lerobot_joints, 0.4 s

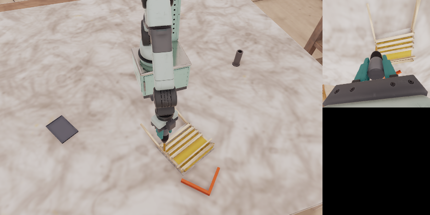R joints 13 31 3 118 -2 32 -32, 407 -111 192, -1 1 -100, -38 92 1, 36. Camera 901 -280 1010, -59 19 -78, 30 95 0
{"j1.pos": 13.4, "j2.pos": 31.0, "j3.pos": 2.5, "j4.pos": 118.3, "j5.pos": -2.0, "j6.pos": 31.6, "j7.pos": -32.2, "grip.pos": 38}

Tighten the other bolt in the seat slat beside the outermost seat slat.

{"j1.pos": 12.6, "j2.pos": 30.3, "j3.pos": 2.1, "j4.pos": 118.8, "j5.pos": -2.3, "j6.pos": 31.4, "j7.pos": -31.3, "grip.pos": 0}
